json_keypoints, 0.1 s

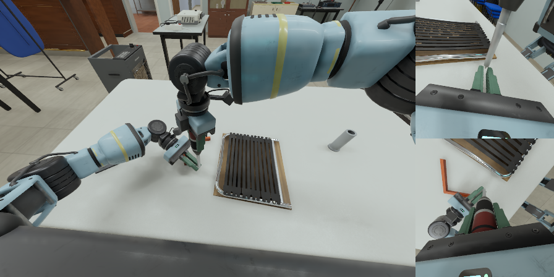R 452 63 208, -2 3 -100, -79 -61 0, 37. L 460 72 47, -45 -80 -40, -87 49 0, 8. Base. Head 5 50. Camera 199 7 527, 64 5 -76, 8 -100 0
{"right": {"points": [454.9, 58.7, 327.4, 474.9, 79.9, 207.6, 429.4, 45.1, 207.5]}, "left": {"points": [514.2, 167.4, 94.3, 447.9, 78.4, 46.6, 472.1, 64.8, 46.5]}, "base": [0.0, 0.0, 0.000], "head": [0.085, 0.867]}

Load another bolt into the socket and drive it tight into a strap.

{"right": {"points": [452.4, 53.0, 339.7, 467.6, 70.6, 219.8, 431.9, 43.1, 219.7]}, "left": {"points": [514.5, 175.0, 95.1, 447.8, 86.3, 47.2, 472.9, 72.1, 47.1]}, "base": [0.1, -0.1, 0.000]}
